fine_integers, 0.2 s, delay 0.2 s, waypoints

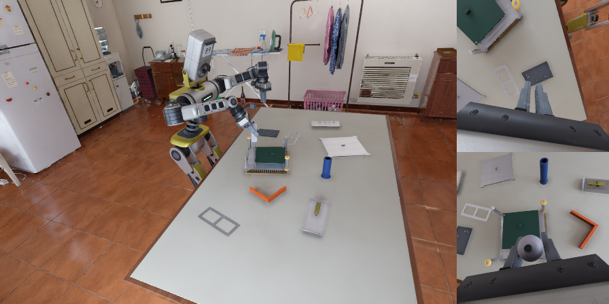R 484 -119 240, 50 28 -82, 50 -87 0, 35. L 369 232 272, -1 0 -100, -87 50 1, 11. Base. Camera 1033 -1212 873, -48 71 -52, 86 51 -9
48357,-11882,23990,-27636,-7377,-8666,3452,36901,23164,27190,15674,-27157,-62,1082,0,0,0

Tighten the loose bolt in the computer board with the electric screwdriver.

48255,-11710,23190,-27695,-7266,-8631,1451,36951,23243,27249,15661,-27145,-43,1082,-39,1,0
